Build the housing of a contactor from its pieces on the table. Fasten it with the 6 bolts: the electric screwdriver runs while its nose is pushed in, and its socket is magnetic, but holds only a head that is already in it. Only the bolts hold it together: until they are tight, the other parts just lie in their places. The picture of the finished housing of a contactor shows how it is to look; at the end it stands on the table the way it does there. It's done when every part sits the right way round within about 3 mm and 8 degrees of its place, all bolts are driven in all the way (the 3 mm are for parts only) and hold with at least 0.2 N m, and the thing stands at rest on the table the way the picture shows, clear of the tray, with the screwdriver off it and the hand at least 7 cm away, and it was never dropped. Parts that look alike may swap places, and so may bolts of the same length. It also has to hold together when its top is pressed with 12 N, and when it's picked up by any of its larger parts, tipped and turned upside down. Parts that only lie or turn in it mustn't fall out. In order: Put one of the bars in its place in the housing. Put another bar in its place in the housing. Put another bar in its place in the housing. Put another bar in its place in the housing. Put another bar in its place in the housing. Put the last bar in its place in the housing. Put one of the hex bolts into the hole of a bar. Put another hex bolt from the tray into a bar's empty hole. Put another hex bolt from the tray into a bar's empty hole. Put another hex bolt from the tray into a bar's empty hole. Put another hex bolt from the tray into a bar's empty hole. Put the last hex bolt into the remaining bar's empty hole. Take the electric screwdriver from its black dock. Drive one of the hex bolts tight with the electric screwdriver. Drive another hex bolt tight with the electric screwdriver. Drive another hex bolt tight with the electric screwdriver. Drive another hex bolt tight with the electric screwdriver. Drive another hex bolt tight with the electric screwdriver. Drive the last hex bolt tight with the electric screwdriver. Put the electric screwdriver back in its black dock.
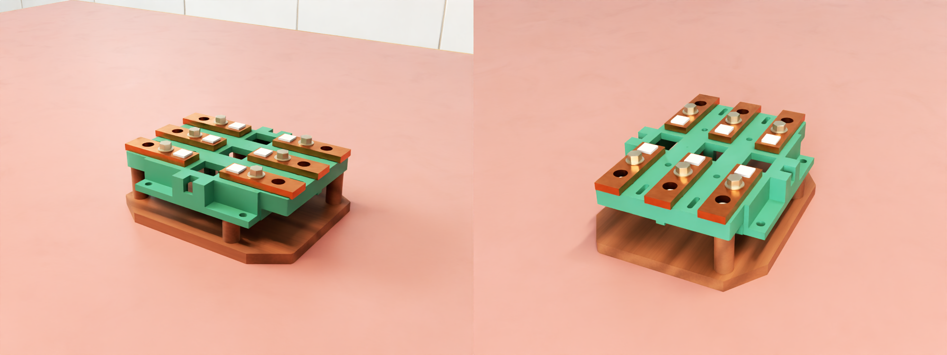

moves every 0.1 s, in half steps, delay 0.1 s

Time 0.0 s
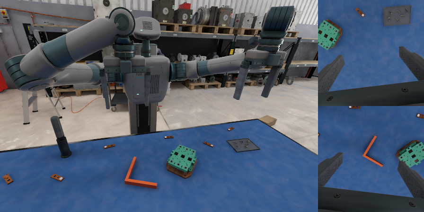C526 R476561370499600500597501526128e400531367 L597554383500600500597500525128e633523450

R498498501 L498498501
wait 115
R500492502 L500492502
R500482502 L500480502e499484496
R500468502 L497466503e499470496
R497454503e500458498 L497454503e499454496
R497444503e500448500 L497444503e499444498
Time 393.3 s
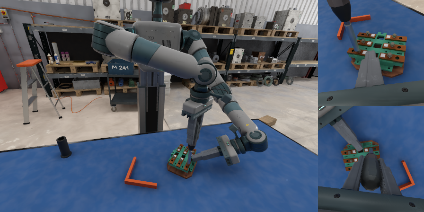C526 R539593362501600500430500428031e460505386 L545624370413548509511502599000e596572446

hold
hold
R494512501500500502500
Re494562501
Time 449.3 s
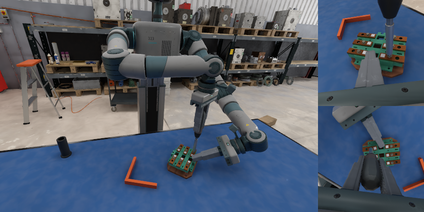C526 R549591379500600501431501428031e465526389 L545624370413548509511502599000e597573447

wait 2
R498498501
R497504503
R497510503
R497514503
R497516503
R500520502
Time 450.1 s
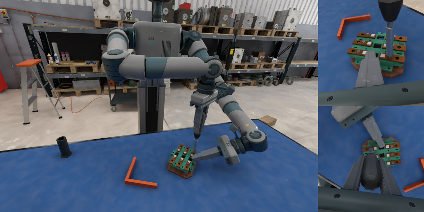C526 R549592379500600501431501428031e465527389 L545624370413548509511502599000e597573447

R500520502 L499510504
hold
hold
hold
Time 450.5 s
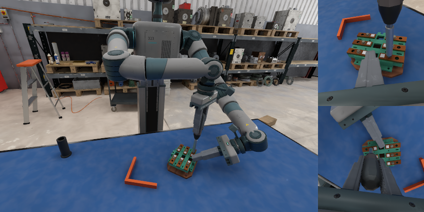C526 R549593379500600500431500428031e465527389 L545624370413548509511502599000e597573447

R498510501
R498512501
R498514501
L499508506
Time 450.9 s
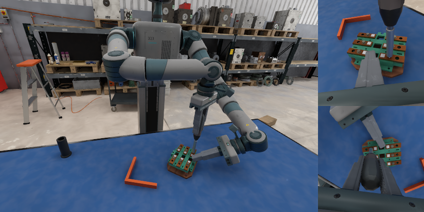C526 R549594379500600501431500428031e465528389 L545624370413548509511502599000e597573447

R498514501
hold
R498514501
L499510504
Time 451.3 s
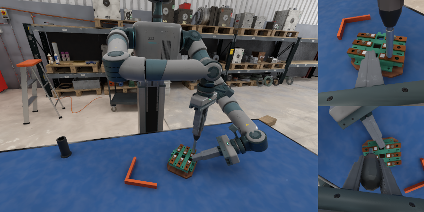C526 R549595379500600501431501428031e465528390 L545624370413548509511502599000e597573447

R498514501
R498514501
R498514501
R498514501
